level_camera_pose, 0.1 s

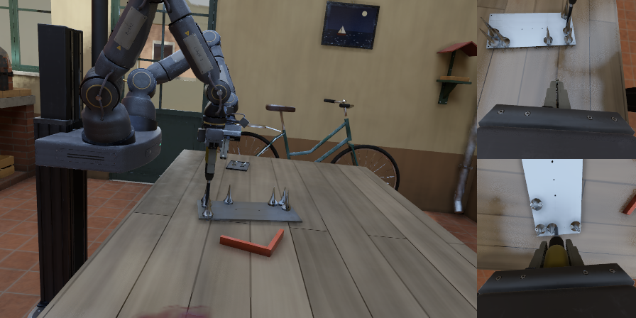R -59 276 1026, -1 100 0, 14 0 -99, 35. L -28 293 1269, -2 80 -60, -100 0 2, 2. Base. Camera 415, 2 23 97, 100 -9 0
R485569506499600500514500401035 L493573567498580440400500502002 B500500500

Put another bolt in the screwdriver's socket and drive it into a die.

R485565506499600500514500401000 L493573567498580440400499502000
